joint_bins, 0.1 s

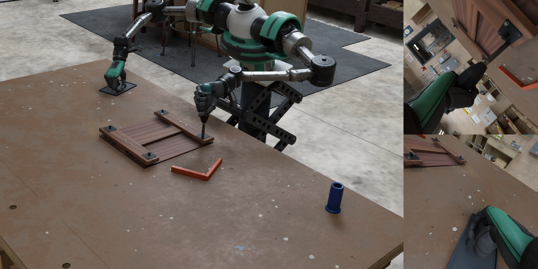R joints 89 67 -88 98 89 -41 11, 583 -241 757, -9 21 -97, 93 37 -1, 0, tips 18 40 105, 19 53 107, 7 45 64, -10 42 58, -21 41 53. L joints 78 74 -70 114 5 -48 -12, 659 381 931, 69 71 -11, -69 70 19, 0, tips 37 -65 102, 20 -35 72, 5 -34 72, -9 -29 69, -21 -28 68. Torso joints 143. Base. Camera 1787 1589 1714, -60 -65 -47, -75 66 5

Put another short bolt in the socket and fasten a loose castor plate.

129 129 129 130 128 126 129 1 128 128 128 128 128 128 128 128 128 128 129 127 128 128 128 130 129 129 127 134 130 125 0 128 128 128 128 128 128 128 128 128 128 128 128 128 128 128 128 128 128 128
